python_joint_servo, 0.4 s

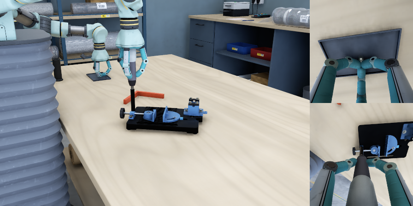R joints 108 42 -118 118 -109 83 -63, 438 -204 177, 1 0 -100, 34 -94 1, 21, tips 0 -20 146, 15 11 145, -15 7 145. L joints 51 49 -56 68 -145 101 92, 530 443 3, 0 0 -100, -36 93 0, 1, tips 0 8 133, 8 -5 133, -7 -4 132. Torso joints 366. Base. Camera 49 -1140 438, 43 84 -34, 89 -46 -1
right.servo_j([1.891, 0.736, -2.061, 2.053, -1.908, 1.446, -1.093])
right.gripper.move(0.021)
right.move_thumb(0.000, -0.020, 0.146)
right.move_index(0.015, 0.011, 0.145)
right.move_middle(-0.015, 0.007, 0.145)
left.servo_j([0.896, 0.861, -0.970, 1.192, -2.524, 1.756, 1.612])
left.gripper.move(0.001)
left.move_thumb(0.000, 0.008, 0.133)
left.move_index(0.008, -0.005, 0.133)
left.move_middle(-0.007, -0.004, 0.132)
torso.move(0.366)
base.move(0.000, 0.000, 0.000)

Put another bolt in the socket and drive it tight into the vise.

right.servo_j([1.883, 0.736, -2.063, 2.053, -1.915, 1.441, -1.088])
right.gripper.move(0.006)
right.move_thumb(0.002, 0.005, 0.132)
right.move_index(-0.014, -0.012, 0.121)
right.move_middle(0.010, -0.005, 0.128)
left.servo_j([0.907, 0.870, -0.975, 1.208, -2.524, 1.773, 1.613])
left.gripper.move(0.000)
left.move_thumb(0.000, 0.005, 0.130)
left.move_index(0.003, 0.000, 0.129)
left.move_middle(-0.004, -0.003, 0.130)
